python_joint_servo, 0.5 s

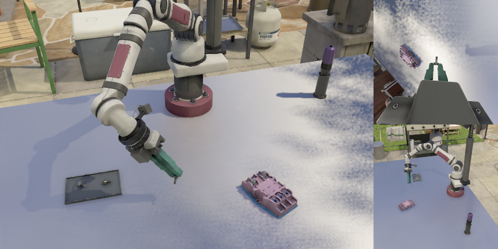R joints 36 53 75 7 86 -40, 423 -154 95, 8 55 -83, -57 -66 -49, 10. Camera 1089 -298 744, -78 21 -59, 27 96 -1
arm.servo_j([0.621, 0.928, 1.307, 0.119, 1.493, -0.691])
arm.gripper.move(0.010)

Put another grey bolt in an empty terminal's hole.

arm.servo_j([0.476, 1.054, 1.315, 0.439, 1.608, -0.306])
arm.gripper.move(0.006)
